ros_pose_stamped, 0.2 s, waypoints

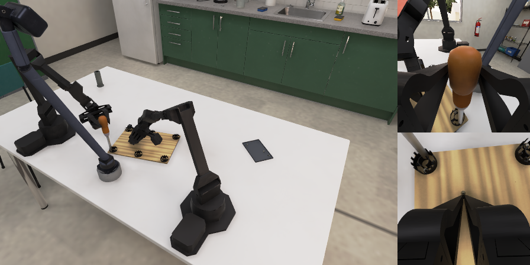R 197 46 782, -15 51 -85, 96 27 0, 2. L 110 102 930, -31 -94 -14, -95 32 0, 36. Camera -491 -757 1633, 68 40 -62, 52 -86 0
right_pose: {position: {x: 0.1969, y: 0.0458, z: 0.7821}, orientation: {x: -0.582, y: -0.764, z: -0.167, w: 0.222}}
right_gripper: {position: 0.0017}
left_pose: {position: {x: 0.1097, y: 0.1024, z: 0.9300}, orientation: {x: 0.440, y: -0.614, z: 0.385, w: 0.531}}
left_gripper: {position: 0.0365}

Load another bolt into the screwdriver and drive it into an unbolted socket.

right_pose: {position: {x: 0.1969, y: 0.0457, z: 0.7821}, orientation: {x: -0.582, y: -0.764, z: -0.166, w: 0.222}}
right_gripper: {position: 0.0005}
left_pose: {position: {x: 0.1097, y: 0.1029, z: 0.9324}, orientation: {x: 0.439, y: -0.613, z: 0.386, w: 0.532}}
left_gripper: {position: 0.0324}
